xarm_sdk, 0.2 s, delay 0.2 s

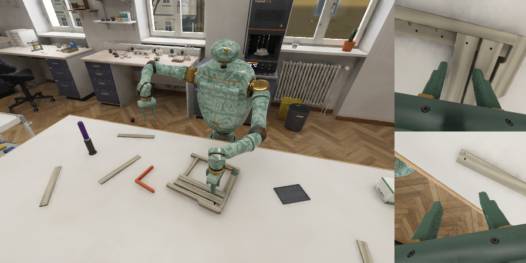R 418 -388 148, 0 0 -100, 92 -40 0, 58. L 640 249 53, 0 3 -100, 100 6 0, 41. Base. Camera 1193 487 823, -69 -43 -58, -53 85 0
right.set_servo_cartesian([417.7, -388.4, 148.2, -179.9, -0.2, 66.5])
right.set_gripper_position(446)
left.set_servo_cartesian([640.4, 248.7, 53.0, 179.9, -1.7, 93.5])
left.set_gripper_position(314)
base.move(0.0, 0.0, 0.0)

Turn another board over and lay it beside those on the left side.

right.set_servo_cartesian([438.1, -378.5, 125.5, -179.7, -0.1, 88.5])
left.set_servo_cartesian([610.7, 267.1, 96.2, 179.9, -1.6, 93.5])
base.move(0.0, -0.2, 0.0)
